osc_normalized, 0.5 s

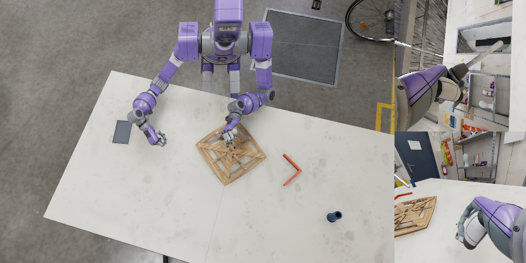R 521 -324 79, -5 66 -75, 99 14 5, 0, tips 18 41 106, 19 53 107, 7 45 63, -10 43 56. L 618 38 240, 92 31 -26, -40 69 -60, 0, tips 35 -64 102, 20 -39 67, 5 -38 66, -9 -35 60. Base. Camera 1170 -88 1689, -40 -4 -92, -1 100 -3

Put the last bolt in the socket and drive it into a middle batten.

[0.181, 0.560, 0.155, 0.266, 0.097, 0.044, 1.00, 0.000, 0.000, 0.000, 0.000, 0.000, 0.000, 0.000, 0.000, 0.000, 0.000, 0.000, 0.000, -0.173, -0.241, 0.112, -0.111, -0.038, 0.075, 1.00, 0.000, 0.000, 0.000, 0.000, 0.000, 0.000, 0.000, 0.000, 0.000, 0.000, 0.000, 0.000, 0.000, 0.000, 0.000]
